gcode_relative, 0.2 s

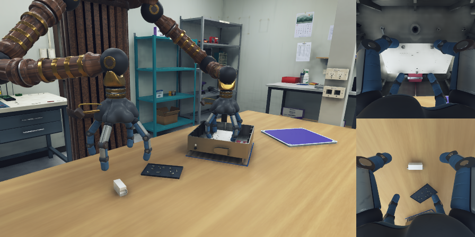R 583 -319 897, 0 0 -100, -54 84 -1, 163, tips 0 -91 179, 91 0 179, 0 91 178, -91 0 179. L 601 249 839, 0 0 -100, -93 38 0, 125, tips 0 75 179, 73 5 179, -4 -70 179, -72 -3 179. Base. Camera 1220 -706 1198, -67 70 -25, 72 70 1

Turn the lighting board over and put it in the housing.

T1 G91 G1 X0.0 Y0.0 Z0.0 A0.0 B0.0 C0.0 S162.3
T2 G91 G1 X-0.6 Y0.0 Z-5.7 A0.0 B0.0 C0.0 S110.1
